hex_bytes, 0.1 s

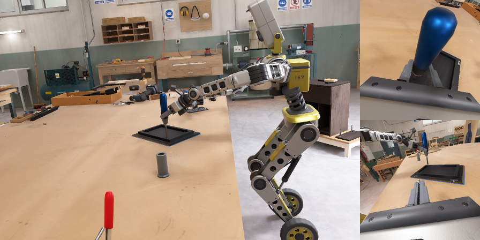R 41 423 1898, -21 9 -97, -98 -3 21, 2. L -106 377 1518, -76 53 37, 43 0 90, 34. Base. Camera 521, -2 26 97, 100 8 0

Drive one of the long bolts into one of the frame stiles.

8087F582C804845816F5D7F8801801800800800C6D800800800
